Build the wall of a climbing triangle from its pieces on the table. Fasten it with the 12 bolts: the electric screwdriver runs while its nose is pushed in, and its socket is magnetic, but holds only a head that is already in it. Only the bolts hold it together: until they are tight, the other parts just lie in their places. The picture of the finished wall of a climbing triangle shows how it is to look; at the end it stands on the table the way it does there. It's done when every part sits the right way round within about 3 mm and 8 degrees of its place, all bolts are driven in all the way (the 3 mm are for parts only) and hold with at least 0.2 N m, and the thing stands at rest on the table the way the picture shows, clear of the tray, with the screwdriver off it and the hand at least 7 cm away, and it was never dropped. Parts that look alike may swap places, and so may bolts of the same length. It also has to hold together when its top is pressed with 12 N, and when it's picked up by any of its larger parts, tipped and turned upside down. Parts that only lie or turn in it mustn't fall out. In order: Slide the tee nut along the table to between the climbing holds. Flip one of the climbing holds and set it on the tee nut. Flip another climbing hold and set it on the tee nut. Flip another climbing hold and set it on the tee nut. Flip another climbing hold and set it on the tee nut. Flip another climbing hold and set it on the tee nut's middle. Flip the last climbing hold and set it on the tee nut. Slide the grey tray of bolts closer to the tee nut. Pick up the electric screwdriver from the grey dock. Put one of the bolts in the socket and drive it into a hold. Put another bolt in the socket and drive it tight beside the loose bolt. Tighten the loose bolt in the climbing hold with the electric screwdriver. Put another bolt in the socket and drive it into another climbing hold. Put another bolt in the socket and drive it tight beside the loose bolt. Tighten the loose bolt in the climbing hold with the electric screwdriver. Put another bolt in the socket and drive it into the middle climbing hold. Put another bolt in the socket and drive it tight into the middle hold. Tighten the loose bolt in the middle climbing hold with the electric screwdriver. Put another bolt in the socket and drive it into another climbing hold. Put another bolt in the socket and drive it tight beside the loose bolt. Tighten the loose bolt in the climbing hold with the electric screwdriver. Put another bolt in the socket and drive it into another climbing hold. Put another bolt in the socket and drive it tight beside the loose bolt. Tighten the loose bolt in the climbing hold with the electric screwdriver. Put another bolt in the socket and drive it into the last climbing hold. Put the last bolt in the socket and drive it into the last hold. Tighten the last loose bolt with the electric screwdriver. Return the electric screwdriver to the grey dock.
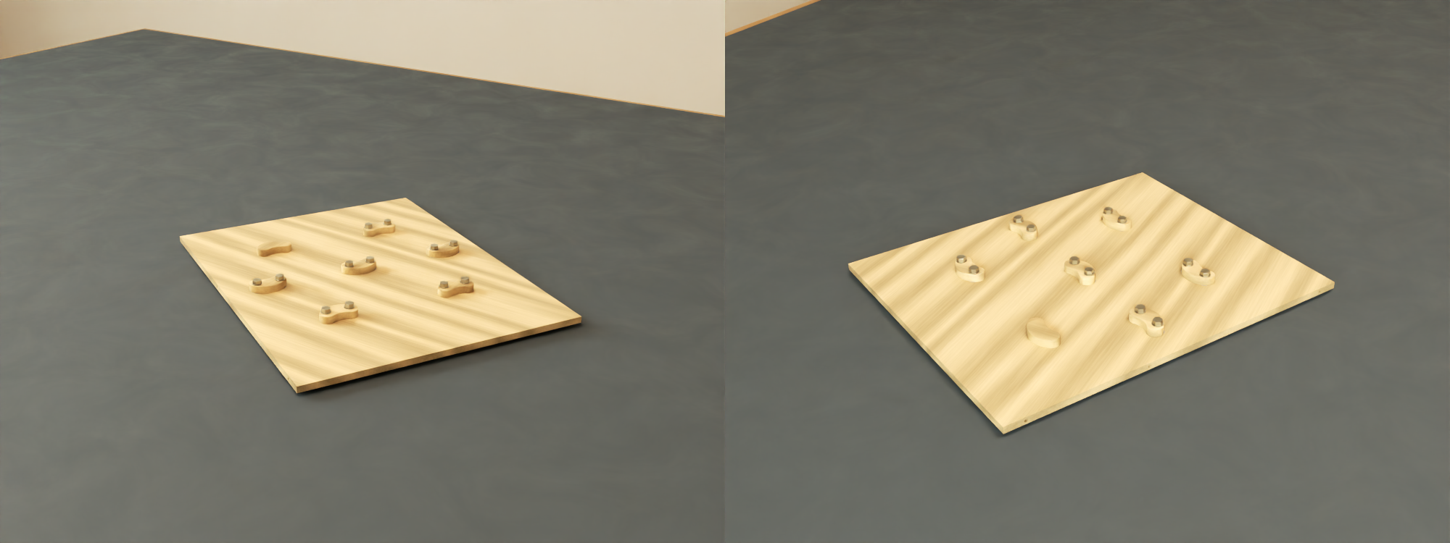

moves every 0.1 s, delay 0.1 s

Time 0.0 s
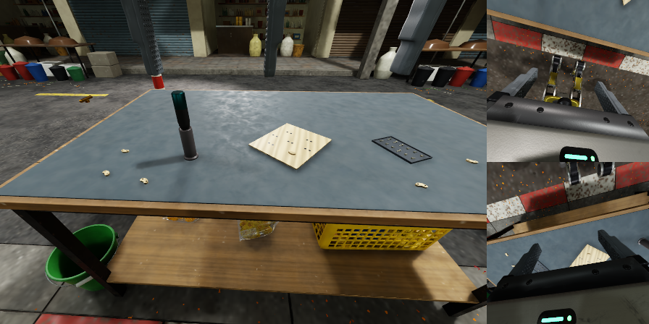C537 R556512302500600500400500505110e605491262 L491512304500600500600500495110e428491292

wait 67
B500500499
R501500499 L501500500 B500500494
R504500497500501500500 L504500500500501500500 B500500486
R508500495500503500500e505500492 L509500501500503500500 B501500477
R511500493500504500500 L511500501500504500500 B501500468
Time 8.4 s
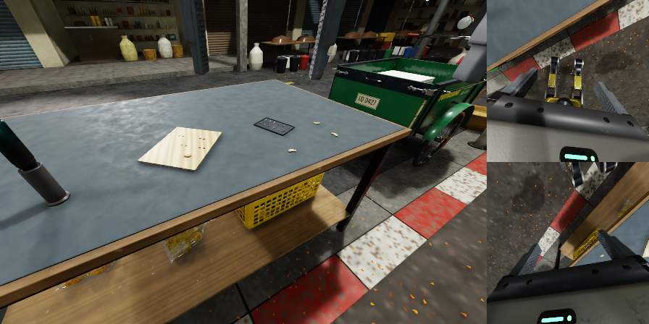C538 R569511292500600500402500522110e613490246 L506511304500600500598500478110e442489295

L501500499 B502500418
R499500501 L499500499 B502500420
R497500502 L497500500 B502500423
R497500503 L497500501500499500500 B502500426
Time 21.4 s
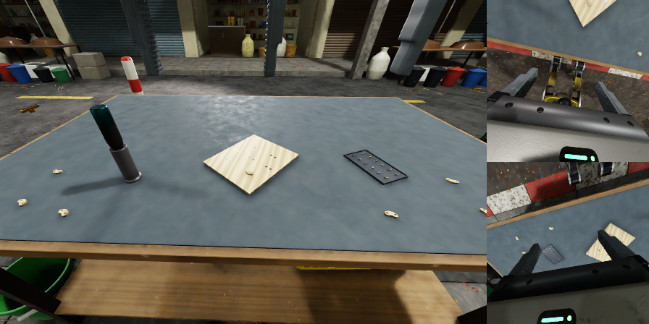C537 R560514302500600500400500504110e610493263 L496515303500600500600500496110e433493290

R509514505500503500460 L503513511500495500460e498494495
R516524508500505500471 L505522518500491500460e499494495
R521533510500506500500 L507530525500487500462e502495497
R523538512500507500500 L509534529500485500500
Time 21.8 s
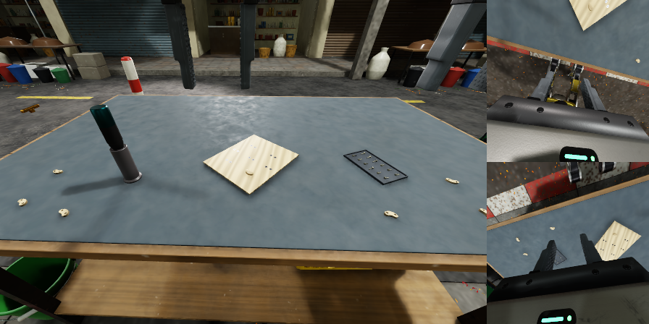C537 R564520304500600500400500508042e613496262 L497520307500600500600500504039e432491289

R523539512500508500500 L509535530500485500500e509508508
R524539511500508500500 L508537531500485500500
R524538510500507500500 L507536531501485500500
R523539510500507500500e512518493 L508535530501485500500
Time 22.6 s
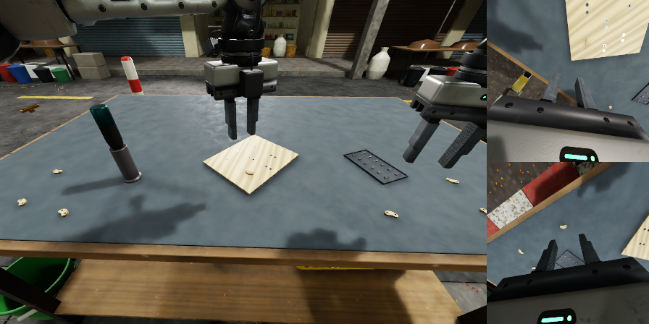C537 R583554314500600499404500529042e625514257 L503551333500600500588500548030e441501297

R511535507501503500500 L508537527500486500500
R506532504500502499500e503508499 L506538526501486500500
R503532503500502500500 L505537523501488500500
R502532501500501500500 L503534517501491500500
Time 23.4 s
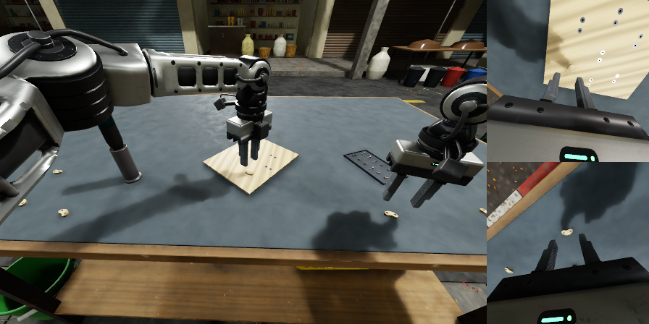C537 R589583317500600499407501536042e628523257 L508581350500600499569501572030e452518305

R499510500 L500510500
hold
R500501500
hold
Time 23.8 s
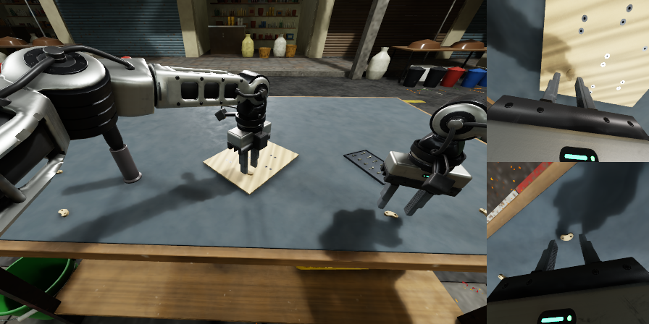C537 R589588317500600499407501536042e628525258 L508586350499600500569500573030e452521305

hold
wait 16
L500501500
L500503501
L500505502
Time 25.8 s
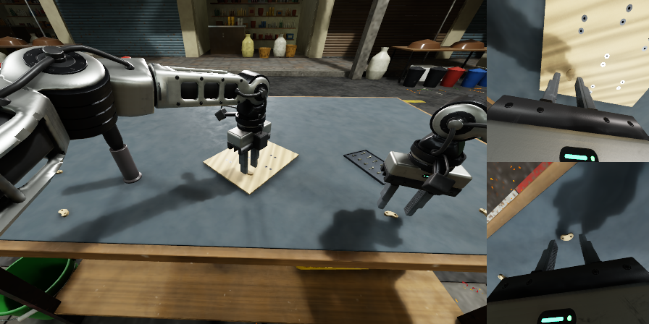C537 R589588317500600499407501536042e628525257 L508586350500600500569500573030e452521305

L501505502
L501505502
L500505502
L499505501
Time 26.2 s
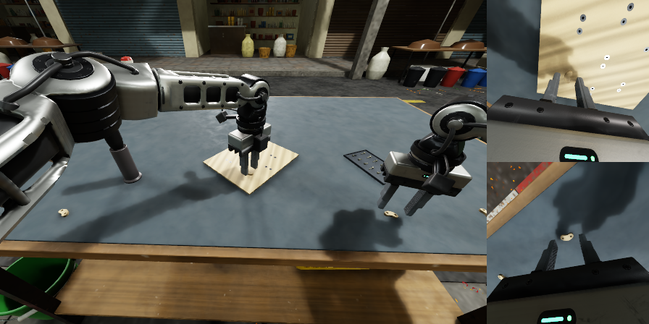C537 R589588317500600499407501536042e628525257 L508588351500600500569500573030e453522306

L500505500
L500505500
L500505500
L500505500
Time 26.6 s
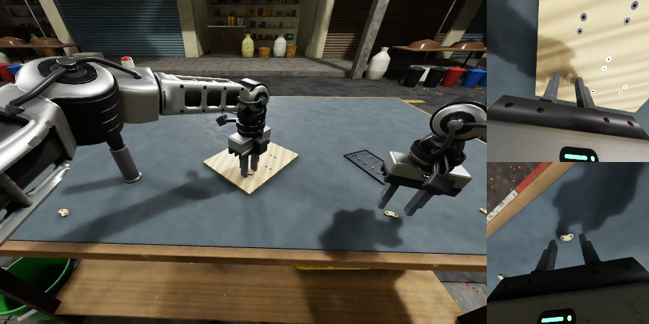C537 R589588317500600499407501536042e628525257 L508591351500600500569500573030e453523306

L500505500
L500506500
L500500500
hold
hold
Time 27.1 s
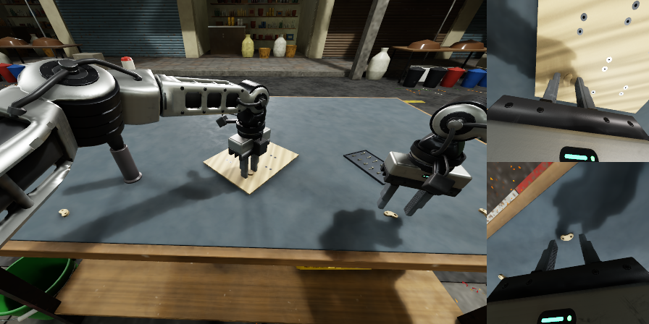C537 R589588317500600500407500536042e628525258 L508591351500600500569500573030e453524306

hold
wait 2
L500500500500500500470
hold
hold
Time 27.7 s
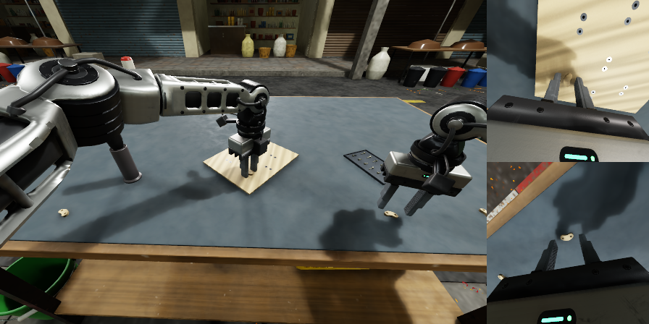C537 R589588317500600499407501536042e628525257 L508591351499600500569501573014e453524306

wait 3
L501498500
L501496500
L501494500
L501493498
L500494494
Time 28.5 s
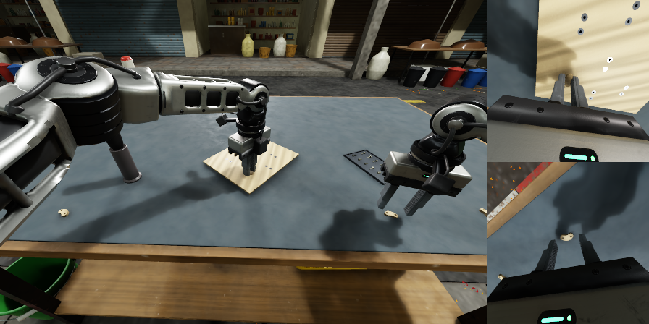C537 R589588317500600499407501536042e628525257 L508590351500600500569500573013e453523306

L500496489
L502498484
L502500479
L501501475
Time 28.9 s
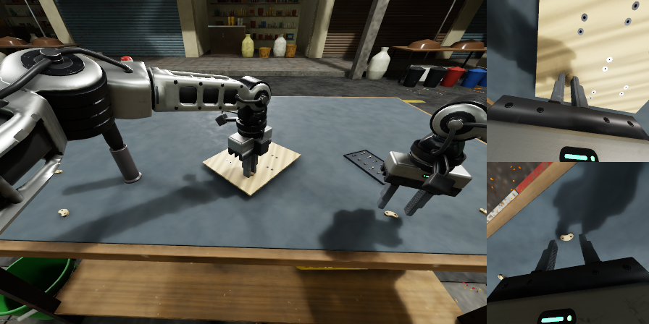C537 R589588317500600499407501536042e628525257 L508588346500600500569500573013e450521305

L502500472
L502500471
L503499472
L503499473
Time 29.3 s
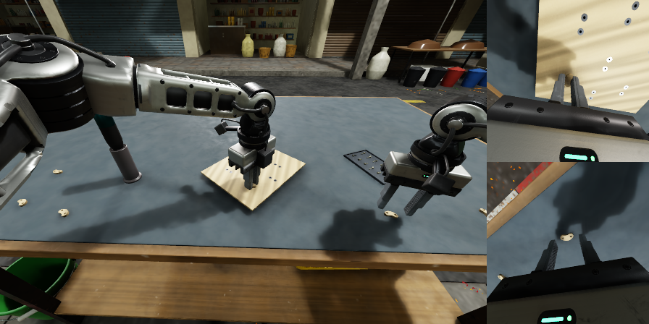C537 R589588317500600499407500536042e628525257 L509589335500600500569500573013e446518305

L503499472
L502499472e496490497
L502499473
L502500474
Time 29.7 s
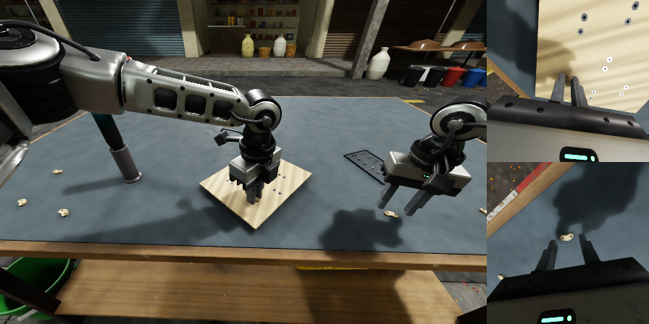C537 R589588317500600499407500536042e628525257 L510588323500600500569500573013e444514303

L502500481
L501499488
L500499494
hold
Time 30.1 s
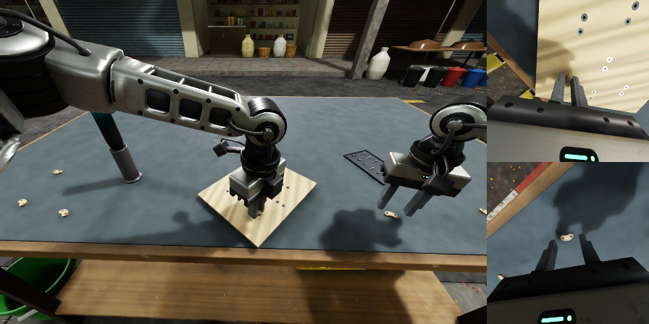C537 R589588317500600499407501536042e628525258 L511589315500600500569500573013e443513303

hold
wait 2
L500500500
L500502500
L500503500
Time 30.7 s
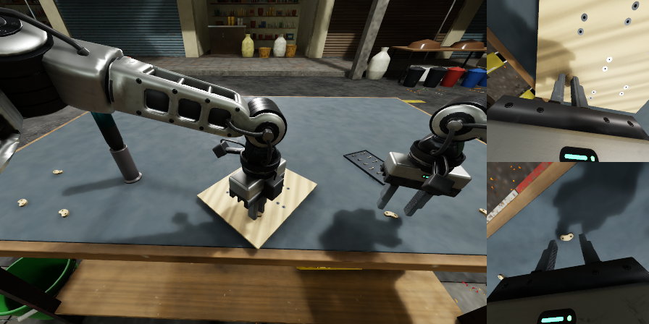C537 R589588317500600499407501536042e628525257 L511589314500600500569500573013e443512303

L500504500
L500504500
L500503500
L500503500
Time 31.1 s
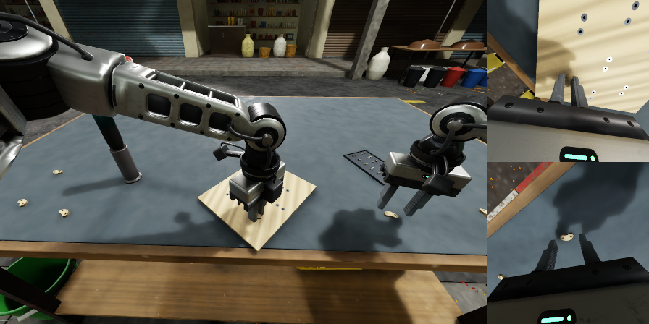C537 R589588317500600499407501536042e628525257 L511591314500600500569500573013e443513303

L500504500
L501504500
L500500500
hold
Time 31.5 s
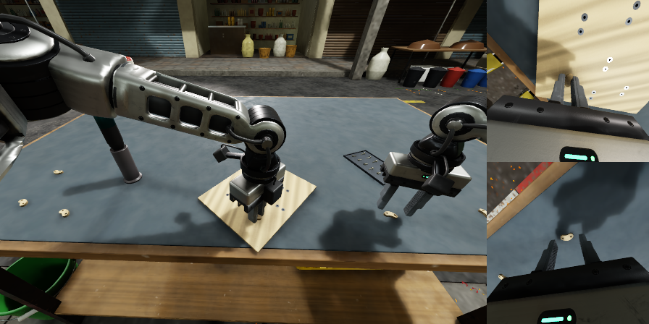C537 R589588317500600500407501536042e628525258 L511591314500600501569500573013e444514303

hold
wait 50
R500501500
R500503499 L501500500
R500505499
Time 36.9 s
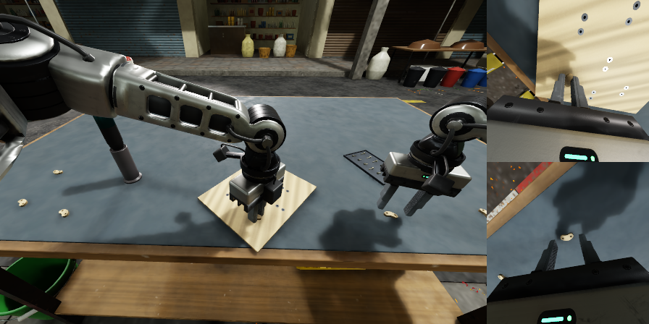C537 R589588317500600500407500536042e628525258 L511591314499600500569500573013e443514303

R501505499
R501505499
R500505499
R500505500501499500500
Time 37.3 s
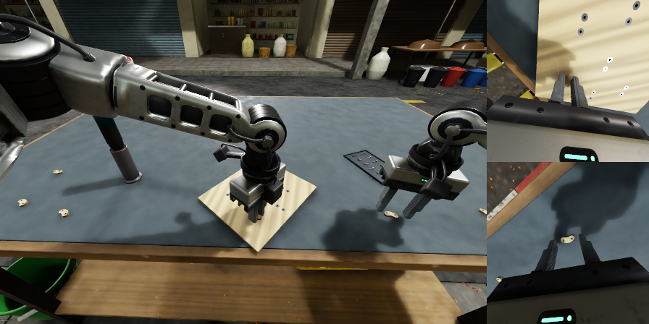C537 R589590317500600499407501536042e628526257 L511591314499600500568500573013e444514303

R500505501
R500505500500500500500
R500504500
R501504500
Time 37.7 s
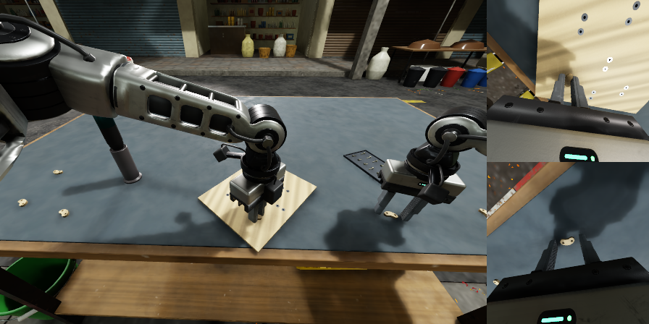C537 R589593317500600500406500535042e628527257 L511591314499600500568500573013e444514303

R501505500
R500500500
hold
hold
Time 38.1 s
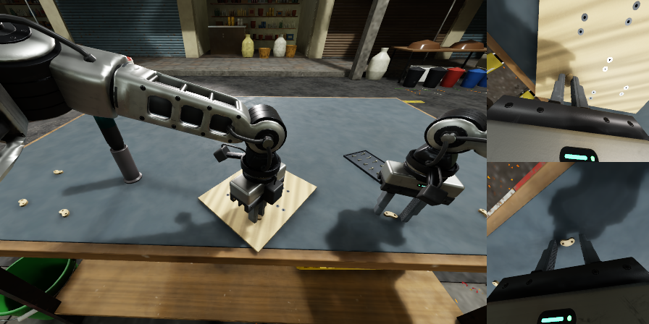C537 R584589316500600500407500536042e623522256 L506587314499600500569500572013e439509304

hold
hold
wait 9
R501500500500500500460 L500500500500500500515
R501500500500500500460 L500500500500500500511
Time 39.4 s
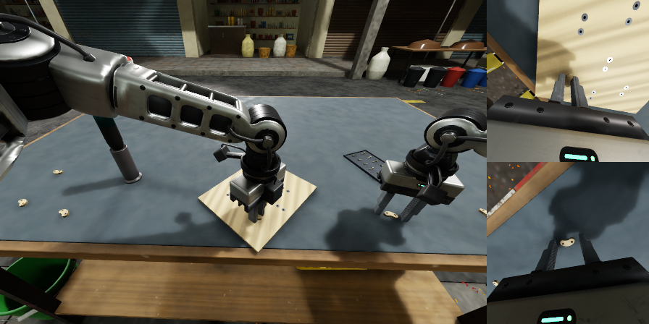C537 R589593317500600500406500535041e628527257 L511591314499600500569500573013e444514303

R500500500500500500472
hold
R500498500 L500498500
R501494500 L500494500
R500488501500500501500 L500487501500498499500
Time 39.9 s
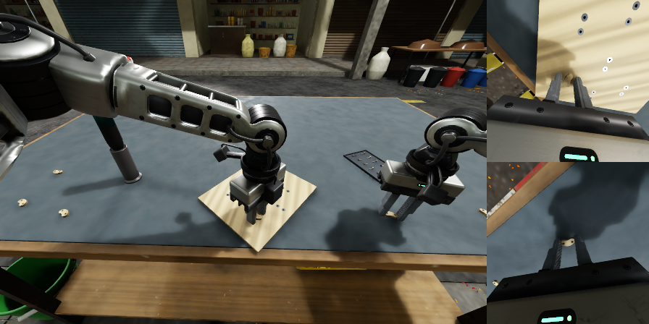C537 R589593317500600500406500535025e628527257 L511591314499600500569500573024e444513303

R497478501500502502500 L499479501500494496500
R490473501500506506500 L496476501499488492505
R476474501499512515500 L493479503497479486500
R464479501497518524500 L491484505495473481497
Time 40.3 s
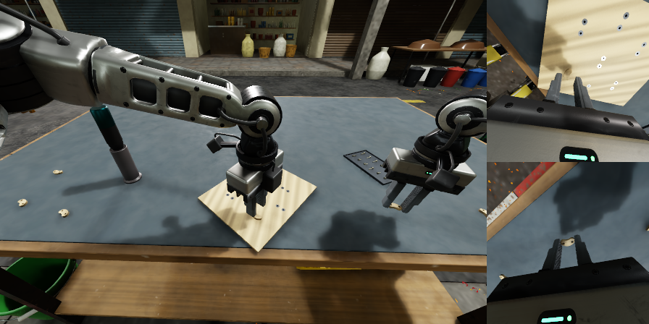C537 R587584317496600500408496539025e628525256 L510583314506600500561496579029e438510301

R459484502495521528500 L491488504493471480500
R458487502494521529500 L491490503491471480500e456509486
R458488502492521529500e502505496 L491491503488472480500
R458486502489520530500 L490491503486473480500
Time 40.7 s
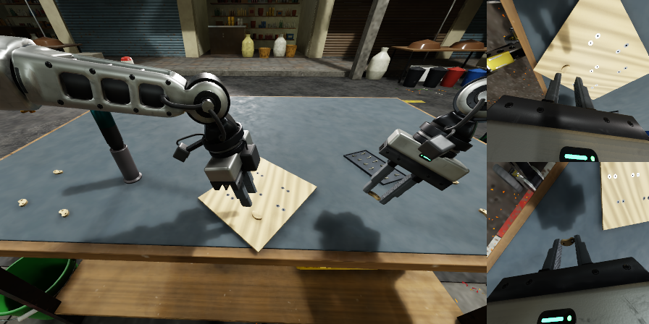C537 R571577318459591500430469564025e629527255 L507577316534594499522493597026e420513297

R458484503487518530500 L490491504484474480500
R458484504485516530500 L490491504483475480500
R458483504483515530500 L490490504481477480500
R459482504482513530500 L489489503479478480500
